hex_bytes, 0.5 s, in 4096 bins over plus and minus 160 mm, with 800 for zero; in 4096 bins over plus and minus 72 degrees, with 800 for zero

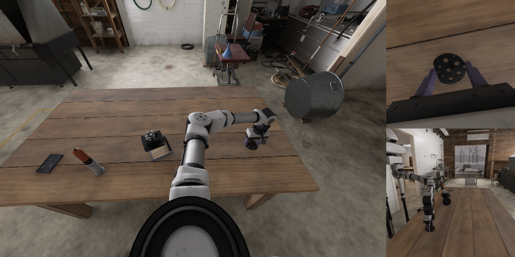R 348 673 480, 0 100 0, -100 0 -8, 63. Base. Camera 1480, 0 75 67, 100 0 0

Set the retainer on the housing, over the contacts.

800800800800800800842889BC2800
